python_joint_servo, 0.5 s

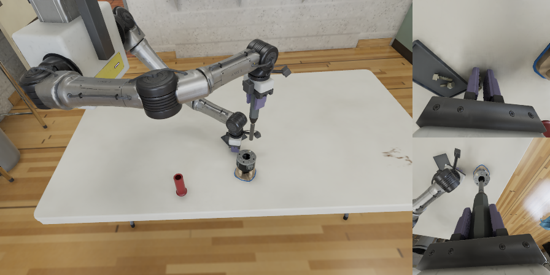R joints 95 7 -95 58 97 -91 6, 644 -25 396, -2 -1 -100, 69 -73 0, 32. L joints 33 -1 -28 55 14 -86 24, 566 89 13, 0 0 -100, 0 -100 0, 13. Torso joints 440. Base. Camera 669 -725 940, -20 67 -72, 97 23 -6
right.servo_j([1.659, 0.129, -1.650, 1.004, 1.686, -1.582, 0.113])
right.gripper.move(0.032)
left.servo_j([0.584, -0.024, -0.494, 0.955, 0.246, -1.496, 0.413])
left.gripper.move(0.013)
torso.move(0.440)
base.move(0.000, 0.000, 0.000)

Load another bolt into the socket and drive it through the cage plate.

right.servo_j([1.660, 0.129, -1.649, 1.002, 1.686, -1.584, 0.111])
right.gripper.move(0.010)
left.servo_j([0.585, -0.024, -0.493, 0.952, 0.246, -1.494, 0.412])
left.gripper.move(0.000)
